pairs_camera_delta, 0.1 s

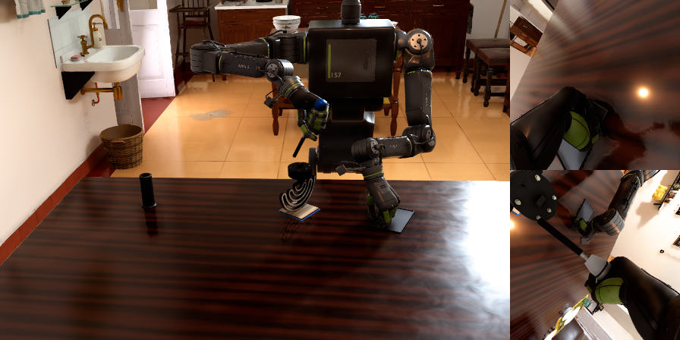R 158 -91 1523, 1 79 -62, 91 26 34, 0, tips 35 63 103, 20 37 69, 6 35 69, -9 31 64, -22 30 62. L 362 160 1668, 0 85 53, -50 -46 74, 0, tips 18 -40 105, 19 -54 106, 6 -44 66, -10 -41 60, -21 -41 54. Base. Camera 828, -4 -92 -40

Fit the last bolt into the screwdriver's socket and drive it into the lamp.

R: position x=+0 y=-1 z=+0 rotation rx=+0.3 ry=+0.0 rz=+0.0 thumb thumb_x=-1 thumb_y=+2 thumb_z=-1 index index_x=+1 index_y=+7 index_z=-13 middle middle_x=+0 middle_y=+11 middle_z=-11 ring ring_x=-1 ring_y=+10 ring_z=-10 little little_x=+0 little_y=+9 little_z=-14 | L: position x=+0 y=+1 z=+1 rotation rx=+0.2 ry=+0.0 rz=+0.0 grip=+1 thumb thumb_x=+0 thumb_y=-1 thumb_z=+0 index index_x=+0 index_y=+1 index_z=+0 middle middle_x=+0 middle_y=+0 middle_z=+0 ring ring_x=+0 ring_y=+0 ring_z=+0 little little_x=+0 little_y=+0 little_z=+0 | base forward=+0 left=+0 turn_left=+0.0
